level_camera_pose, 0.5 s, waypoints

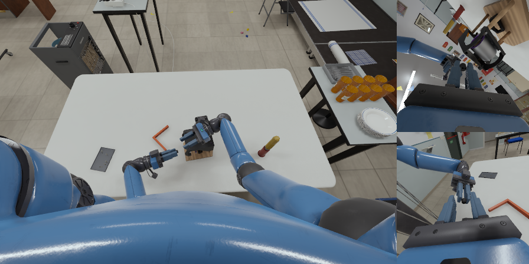R -70 740 325, -87 27 -41, -42 5 91, 35. L -125 794 293, 92 6 38, -35 53 77, 17. Base. Camera 977, 0 89 46, 100 0 0
R482685331413527459458505591035 L469698323592506538465553577017 B500500500

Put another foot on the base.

R482685331413527459458504591030 L469690325587475541469537588000
